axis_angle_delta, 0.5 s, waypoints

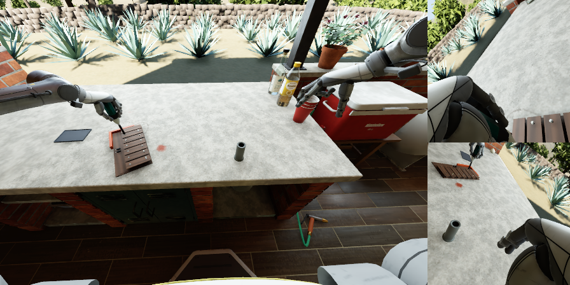R 539 -378 281, 0 0 -100, 64 77 0, 104, tips 9 -10 133, 26 112 135, 7 112 136, -11 43 71. L 710 439 152, 11 5 -99, -84 54 -6, 23, tips 16 -32 133, 25 -67 135, 6 -74 136, -12 -65 131. Base. Camera 135 -4 549, 69 -3 -72, -4 -100 0

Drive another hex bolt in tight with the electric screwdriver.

right position: 0.0 0.0 0.0; rotation: 1.00 -0.04 -0.01 0.1; gripper: 10.3; thumb: 0.0 0.0 0.1; index: 0.0 0.0 0.0; middle: 0.0 0.0 0.0; ring: 0.0 0.0 -0.1
left position: 0.0 0.0 -0.4; rotation: -0.46 0.89 -0.08 0.1; gripper: 0.8; thumb: 0.6 -2.7 -1.0; index: -0.2 0.9 -0.3; middle: 0.0 1.4 -0.5; ring: 0.0 0.5 -0.2
base: 0.0 0.0 0.0
